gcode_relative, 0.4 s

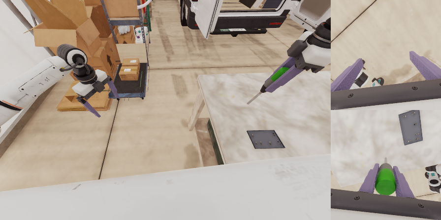R 430 -464 248, 7 0 -100, -87 48 -6, 37. L 518 254 103, 0 0 -100, 84 -54 0, 128. Base. Camera 142 -8 557, 56 -6 -82, -11 -99 0

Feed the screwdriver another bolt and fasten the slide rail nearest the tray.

T1 G91 G1 X-3.4 Y-1.5 Z0.0 A0.0 B0.1 C-0.5 S27.2
T2 G91 G1 X2.1 Y-2.4 Z0.2
M100 (base) 43.0 1.2 0.9
